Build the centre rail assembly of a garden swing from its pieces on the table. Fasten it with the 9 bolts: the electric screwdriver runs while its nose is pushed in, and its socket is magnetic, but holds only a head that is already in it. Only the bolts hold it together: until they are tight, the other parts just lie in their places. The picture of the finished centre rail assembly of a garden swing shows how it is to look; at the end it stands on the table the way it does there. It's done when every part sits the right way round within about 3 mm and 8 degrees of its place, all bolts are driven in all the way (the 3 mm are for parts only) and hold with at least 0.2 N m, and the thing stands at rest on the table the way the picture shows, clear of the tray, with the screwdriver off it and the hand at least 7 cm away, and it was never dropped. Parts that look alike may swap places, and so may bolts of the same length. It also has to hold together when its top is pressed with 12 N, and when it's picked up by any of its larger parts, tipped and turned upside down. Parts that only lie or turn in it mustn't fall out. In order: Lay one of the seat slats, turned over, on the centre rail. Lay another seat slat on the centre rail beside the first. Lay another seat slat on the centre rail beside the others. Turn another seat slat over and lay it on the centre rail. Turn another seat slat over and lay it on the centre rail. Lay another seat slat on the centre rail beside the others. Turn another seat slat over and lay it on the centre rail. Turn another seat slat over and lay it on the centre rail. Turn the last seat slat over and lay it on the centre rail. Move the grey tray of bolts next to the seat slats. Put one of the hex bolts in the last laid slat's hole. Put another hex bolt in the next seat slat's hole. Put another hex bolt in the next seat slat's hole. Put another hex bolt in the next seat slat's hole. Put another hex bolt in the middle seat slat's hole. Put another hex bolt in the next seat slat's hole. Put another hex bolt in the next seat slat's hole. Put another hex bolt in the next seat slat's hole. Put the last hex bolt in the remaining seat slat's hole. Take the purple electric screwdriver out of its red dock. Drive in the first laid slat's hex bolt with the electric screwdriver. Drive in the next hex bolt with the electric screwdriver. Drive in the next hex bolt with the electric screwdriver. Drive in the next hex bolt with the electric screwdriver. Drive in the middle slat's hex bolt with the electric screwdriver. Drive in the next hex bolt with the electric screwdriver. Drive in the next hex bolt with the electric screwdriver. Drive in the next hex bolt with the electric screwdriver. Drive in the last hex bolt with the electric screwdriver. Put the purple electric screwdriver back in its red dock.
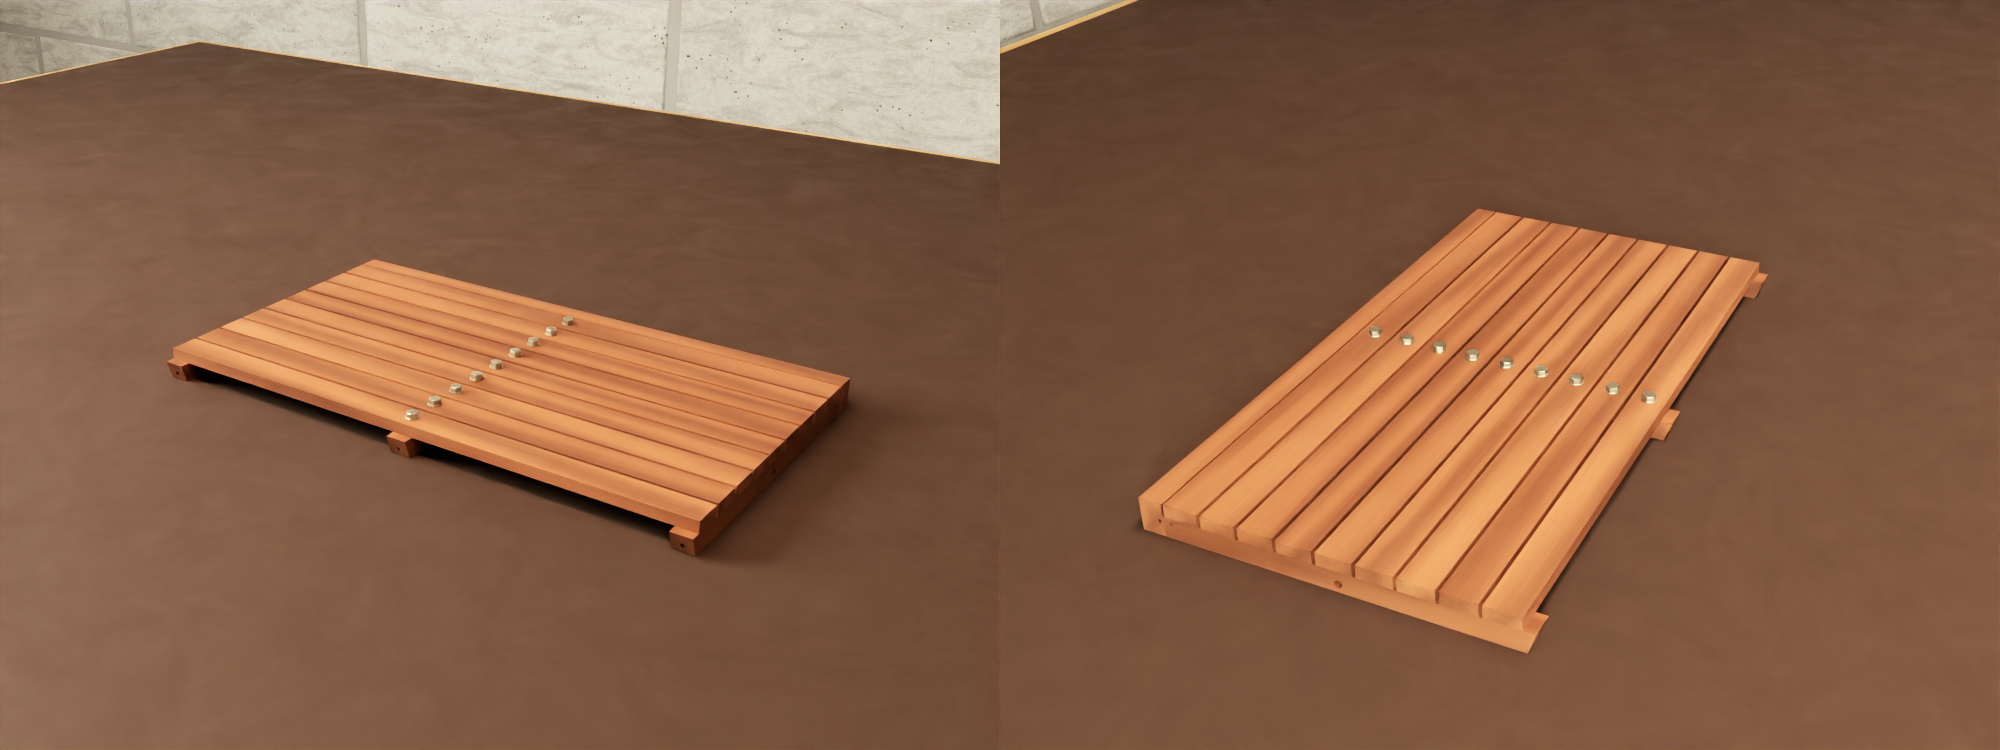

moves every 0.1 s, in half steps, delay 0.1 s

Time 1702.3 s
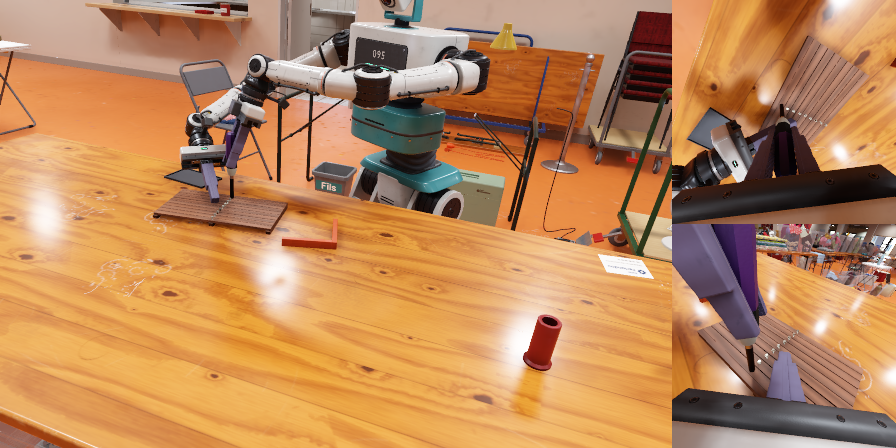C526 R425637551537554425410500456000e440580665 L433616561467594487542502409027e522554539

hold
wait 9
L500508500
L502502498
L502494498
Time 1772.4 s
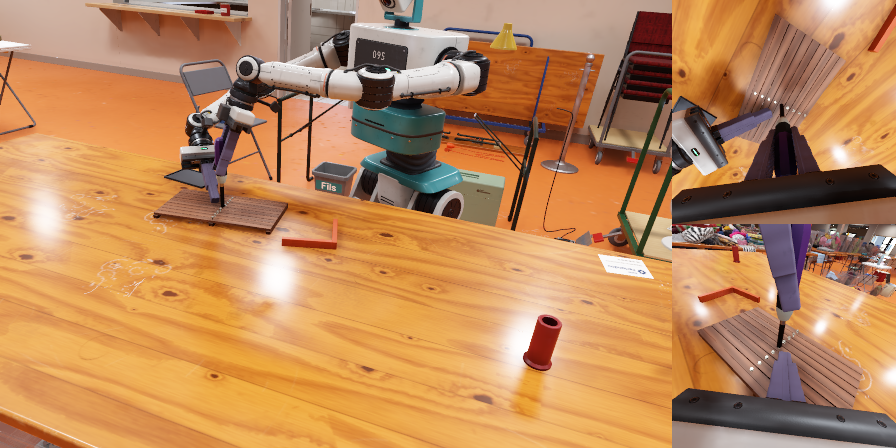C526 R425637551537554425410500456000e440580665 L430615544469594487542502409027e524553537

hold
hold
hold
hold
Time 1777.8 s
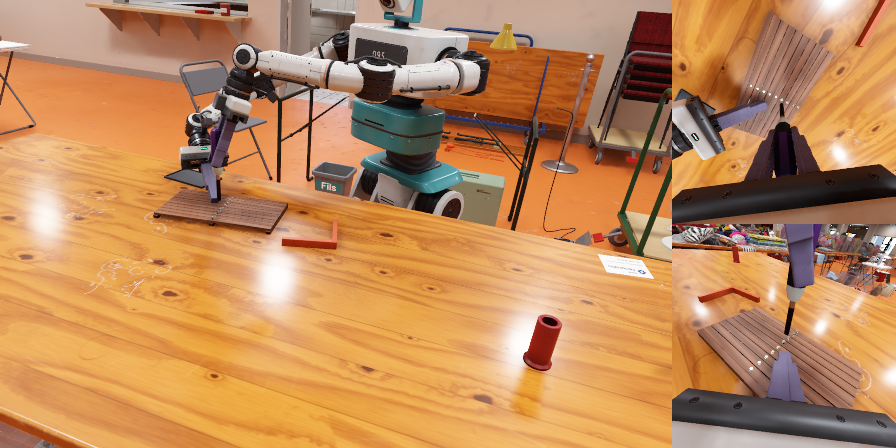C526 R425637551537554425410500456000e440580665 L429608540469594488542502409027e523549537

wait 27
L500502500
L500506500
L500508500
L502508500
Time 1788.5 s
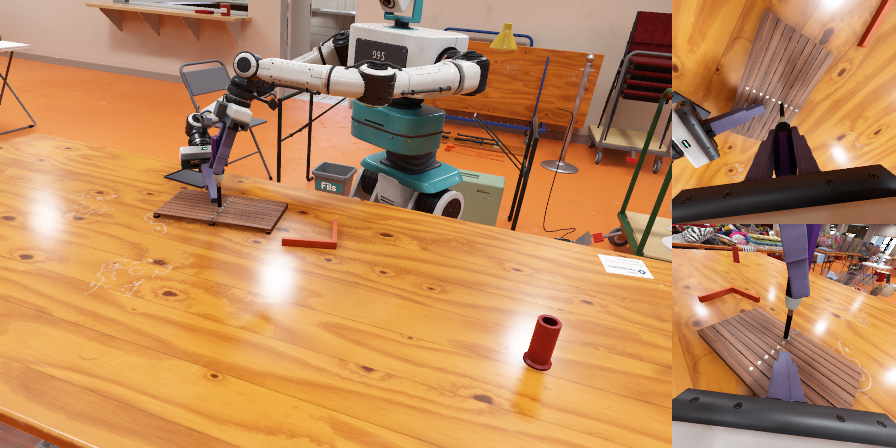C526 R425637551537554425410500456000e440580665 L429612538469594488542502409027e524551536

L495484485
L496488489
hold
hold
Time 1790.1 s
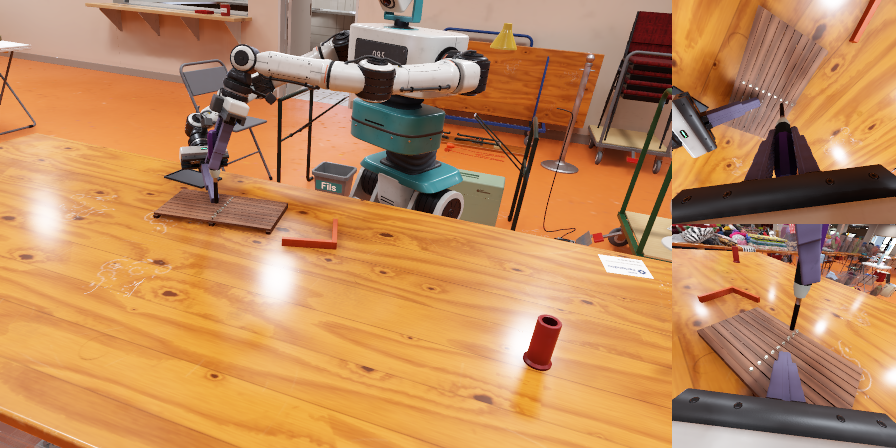C526 R425637551537554425410500456000e440580665 L428608535469594488542502409027e524549536

hold
hold
hold
hold
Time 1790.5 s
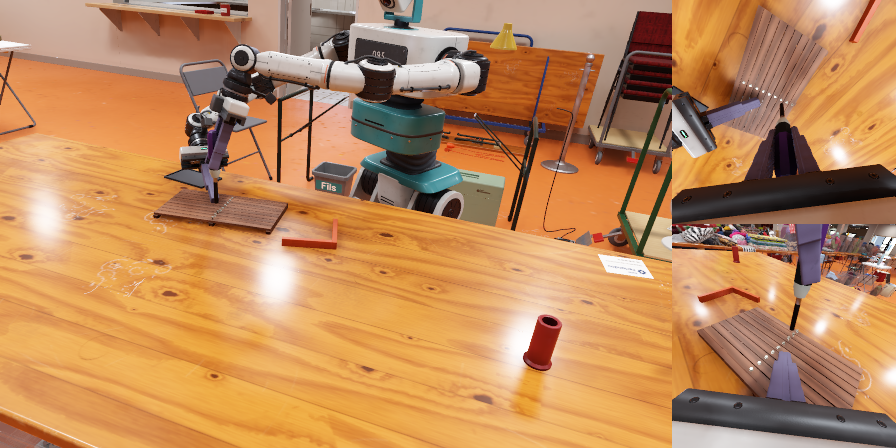C526 R425637551537554425410500456000e440580665 L428608535469594488542502409027e524549536

hold
hold
hold
hold
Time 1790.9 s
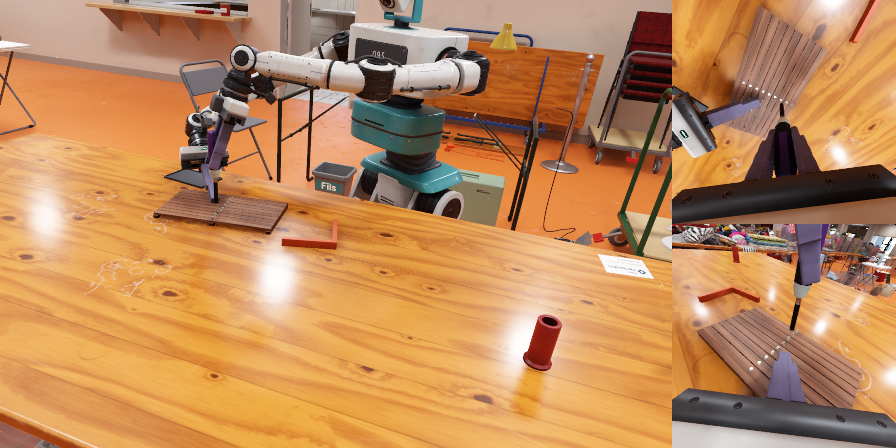C526 R425637551537554425410500456000e440580665 L428608535469594488542502409027e524549536

hold
hold
hold
hold
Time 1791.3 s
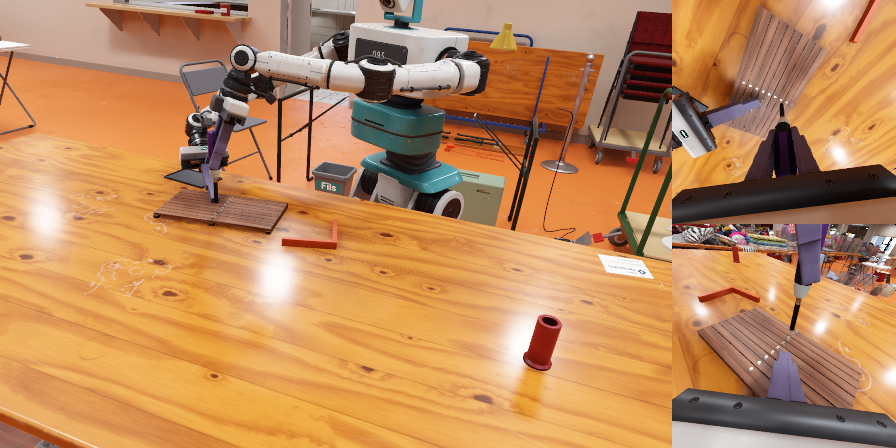C526 R425637551537554425410500456000e440580665 L428608535469594488542502409027e524549536

hold
hold
hold
hold
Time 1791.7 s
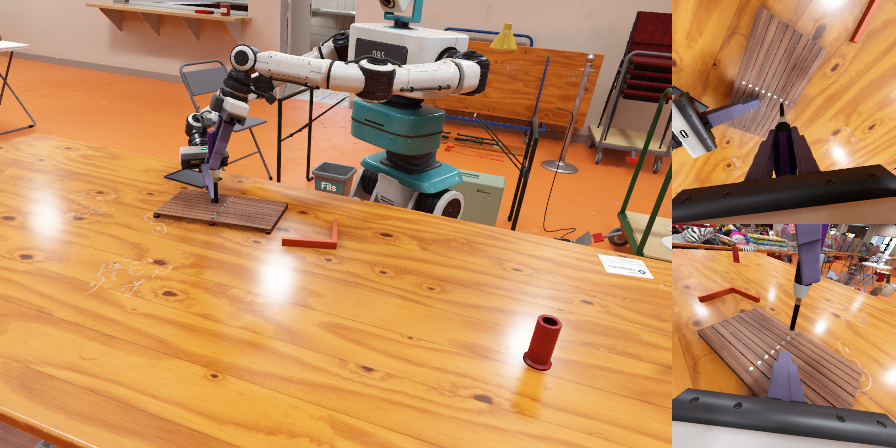C526 R425637551537554425410500456000e440580665 L428608535469594488542502409027e524549536

hold
hold
hold
L500500500
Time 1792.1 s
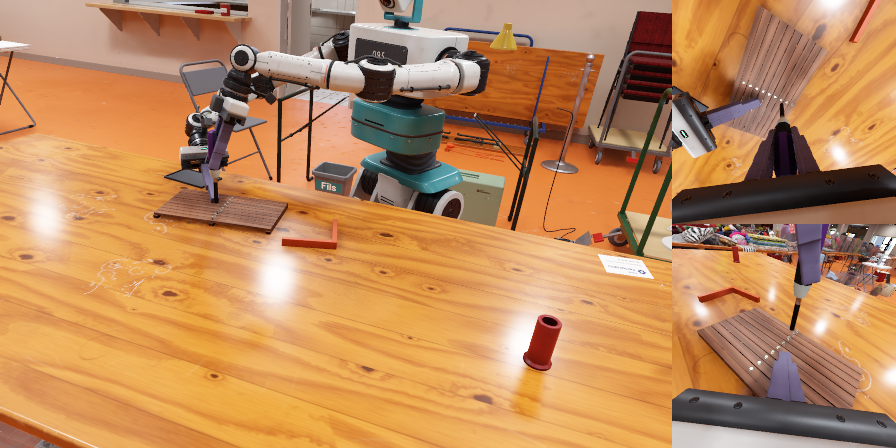C526 R425637551537554425410500456000e440580665 L428608535469594488542502409027e524549536

L500504500
L500508502
L500510500
L500510500
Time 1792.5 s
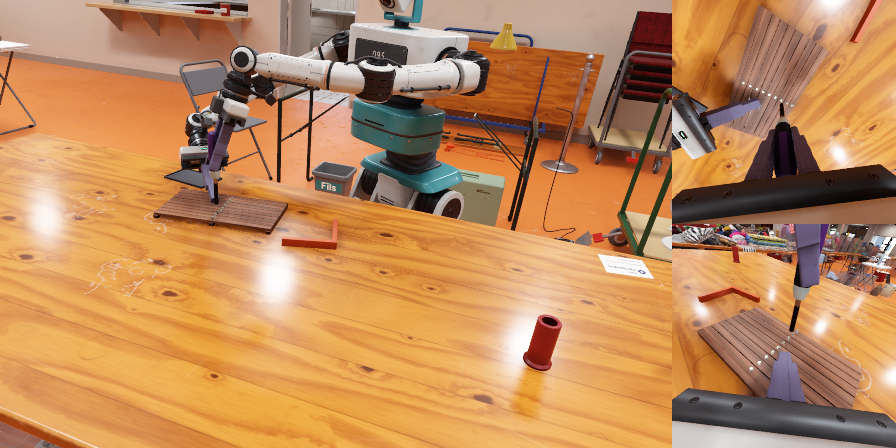C526 R425637551537554425410500456000e440580665 L428609535469594488542502409027e524550536

L502510500
L502508500
L500508500
L500508500
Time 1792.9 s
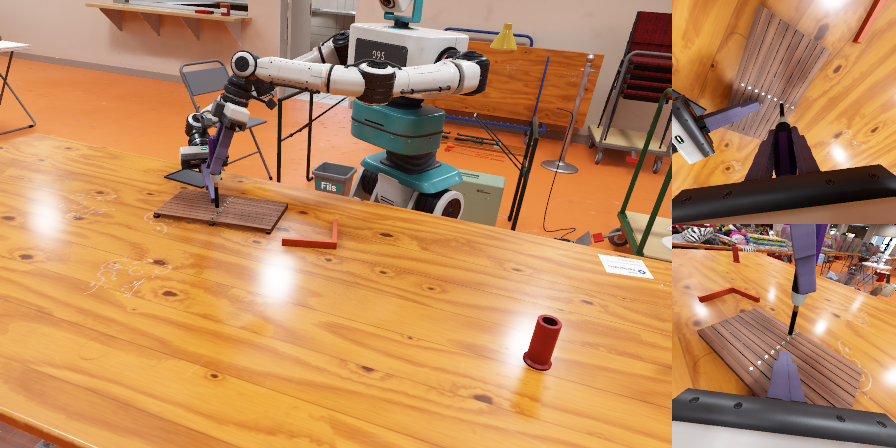C526 R425637551537554425410500456000e440580665 L429612535469594487542502409027e524551536

L502508500
L502506500
L500504500
L500504500
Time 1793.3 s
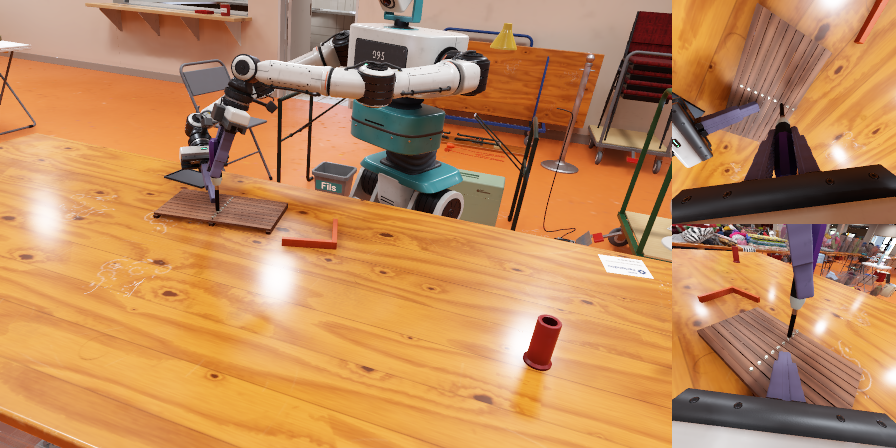C526 R425637551537554425410500456000e440580665 L429613535469594488542502409027e524552536

L500504502
L500506502
L500506502
L500510502
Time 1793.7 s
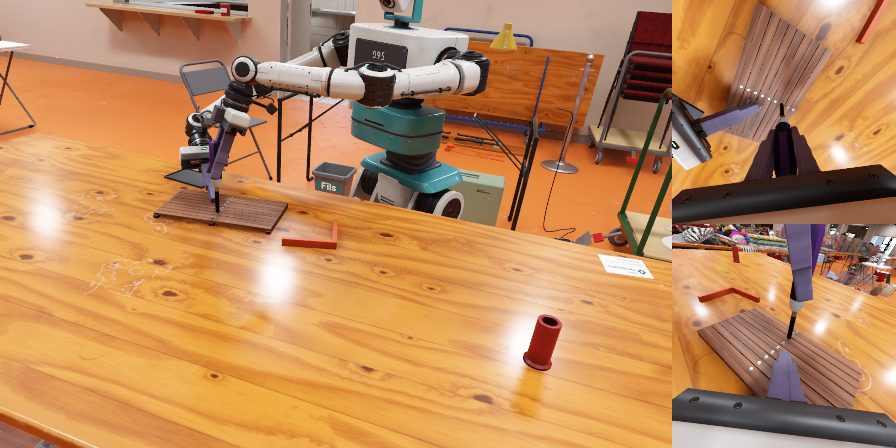C526 R425637551537554425410500456000e440580665 L429614535469594487542502409027e524552536

hold
L500510500
L500510500
L500512500
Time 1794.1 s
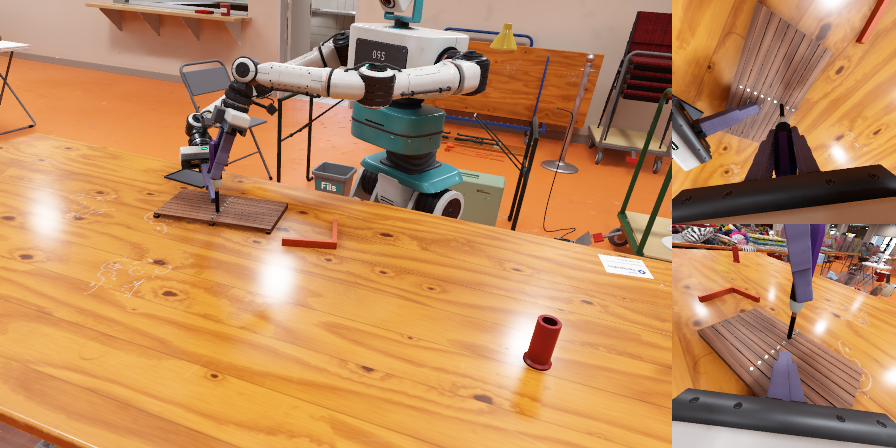C526 R425637551537554425410500456000e440580665 L429615535469594487542502409027e524552536

hold
hold
hold
hold
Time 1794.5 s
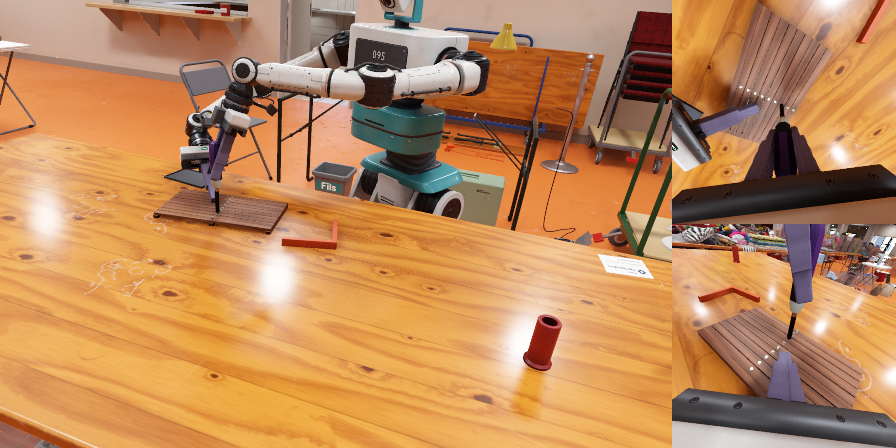C526 R425637551537554425410500456000e440580665 L429615535468594487542502409027e524553536

L500510500
hold
hold
L500510500
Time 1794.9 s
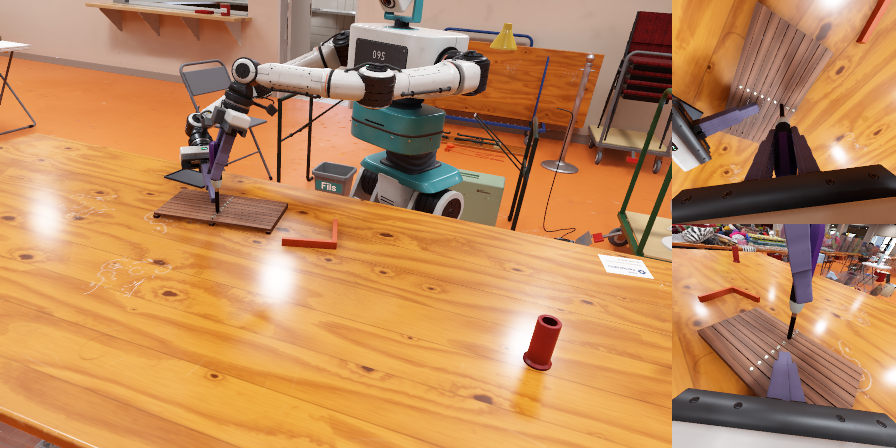C526 R425637551537554425410500456000e440580665 L429615535468594487542502409027e524553536

hold
L500512500
hold
hold
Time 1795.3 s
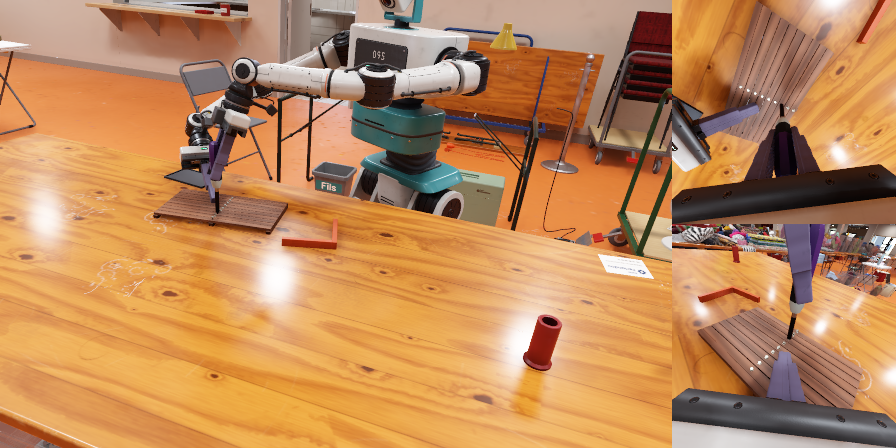C526 R425637551537554425410500456000e440580665 L429615535468594487542502409027e524553536

hold
hold
hold
hold
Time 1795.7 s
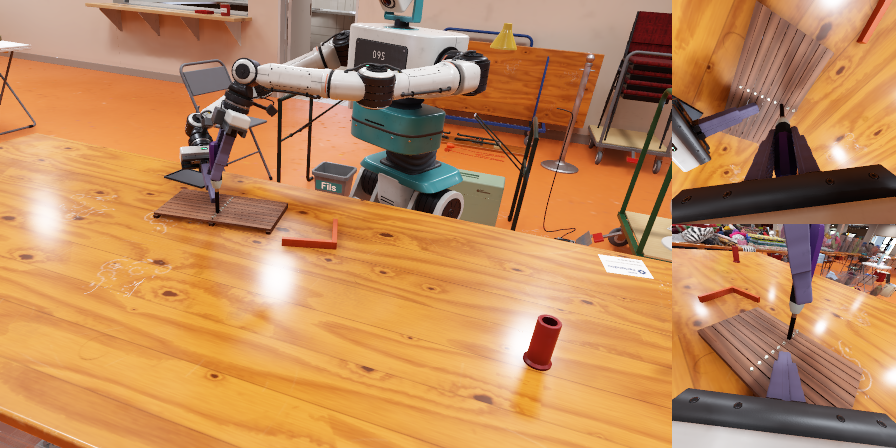C526 R425637551537554425410500456000e440580665 L429615535468594487542502409027e524553536

hold
hold
L500510500
hold
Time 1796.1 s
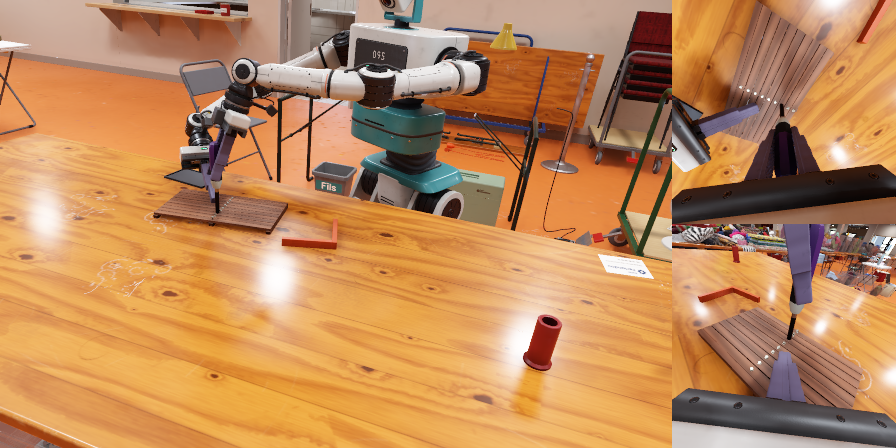C526 R425637551537554425410500456000e440580665 L429616535468594487542502409027e524553536

hold
L500510500
hold
hold
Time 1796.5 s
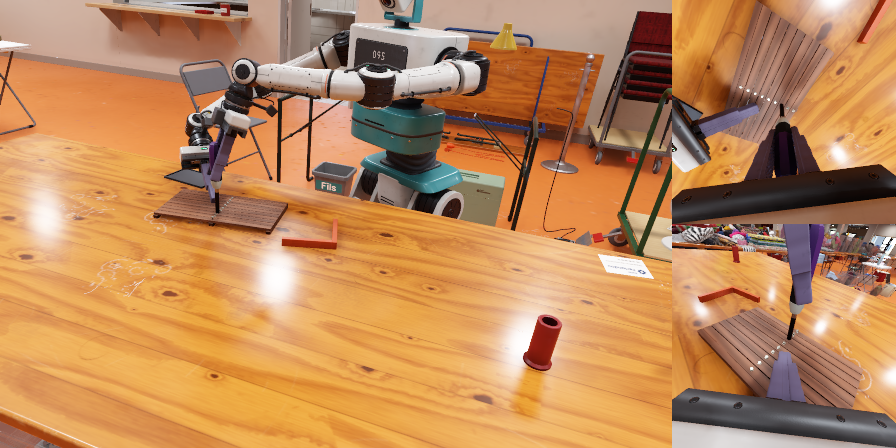C526 R425637551537554425410500456000e440580665 L429616535468594487542502409027e524553536

L500510500
hold
hold
hold
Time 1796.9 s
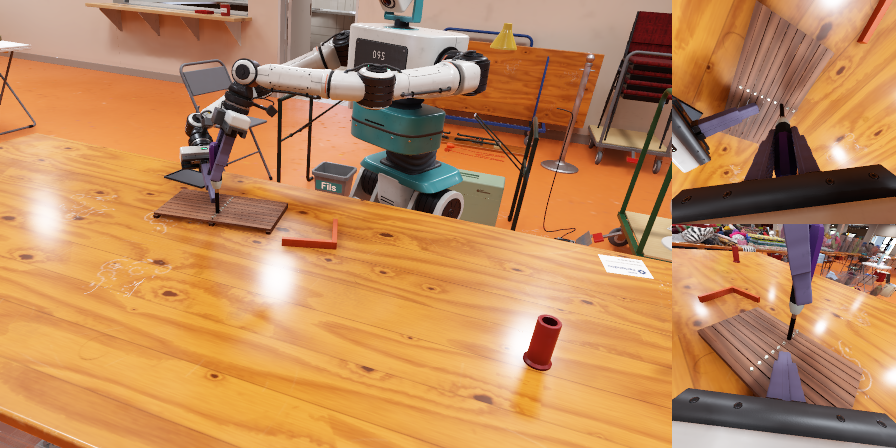C526 R425637551537554425410500456000e440580665 L429616535468594487542502409027e524553536

L500510500
hold
hold
L500510500
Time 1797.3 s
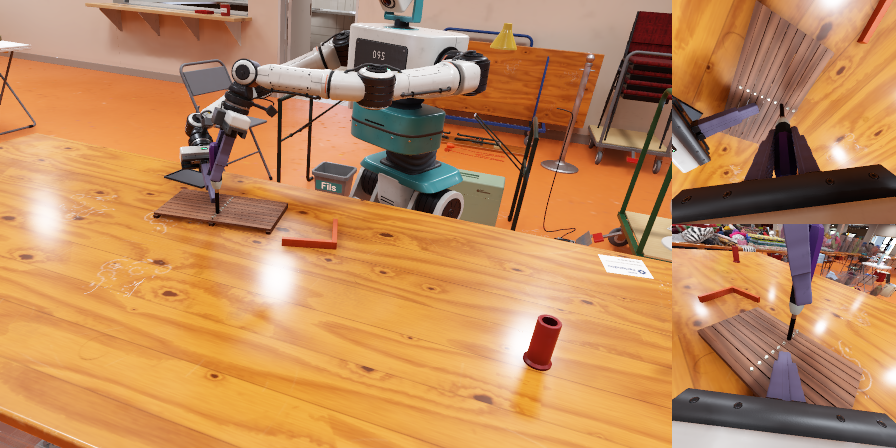C526 R425637551537554425410500456000e440580665 L429616535468594487542502409027e524553536

hold
hold
L500510500
hold
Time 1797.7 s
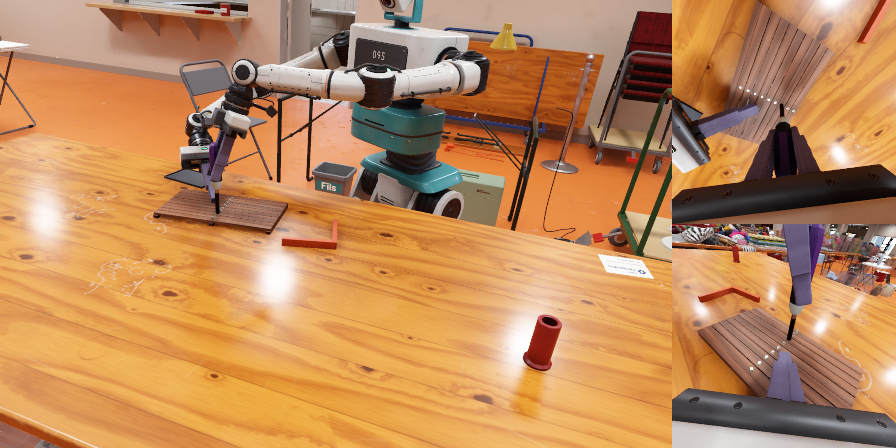C526 R425637551537554425410500456000e440580665 L429616535468594487542502409027e524553536

hold
hold
L500510500
hold
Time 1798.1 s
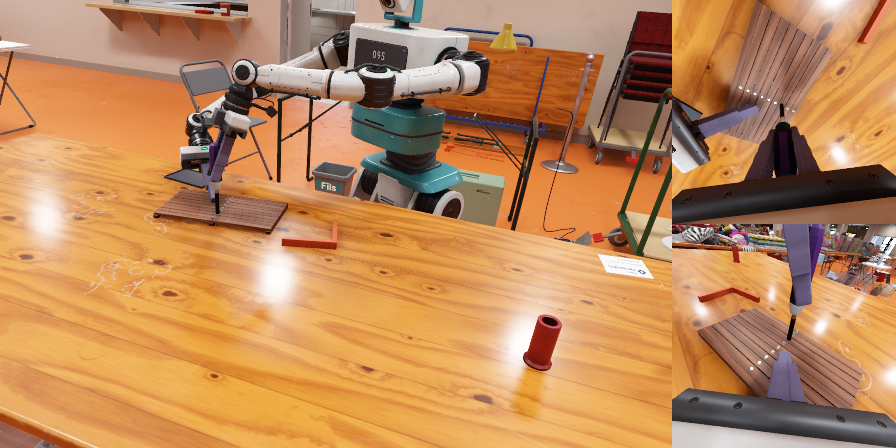C526 R425637551537554425410500456000e440580665 L429616535469594487542502409027e524553536

hold
hold
hold
hold
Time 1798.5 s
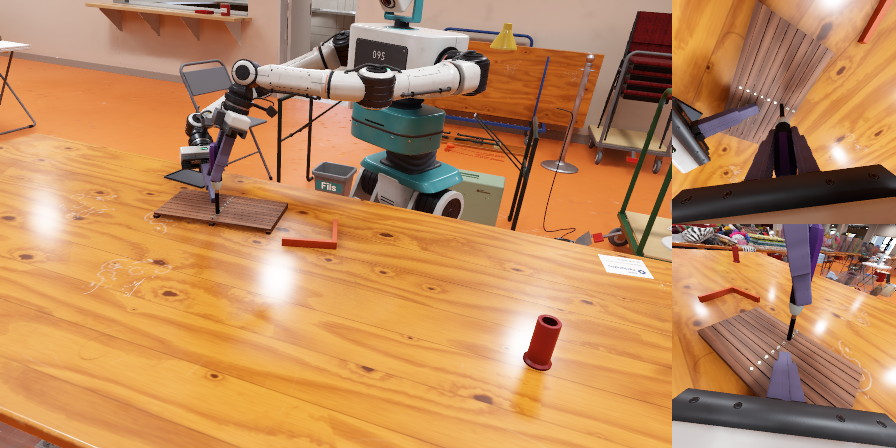C526 R425637551537554425410500456000e440580665 L429616535468594487542502409027e524553536

hold
hold
hold
hold
